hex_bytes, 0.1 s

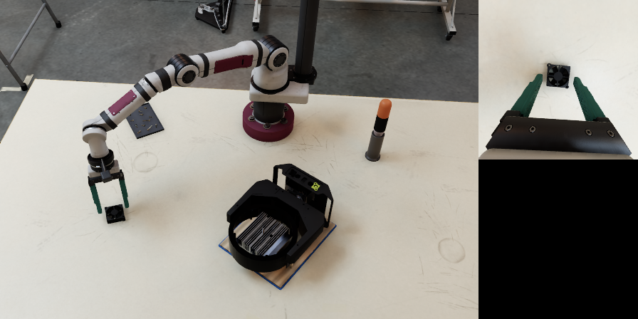R -364 1231 964, 7 97 -25, -96 0 -27, 64. Camera 1267, 0 73 68, 100 0 0

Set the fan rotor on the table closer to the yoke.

8027FD82F800800800326
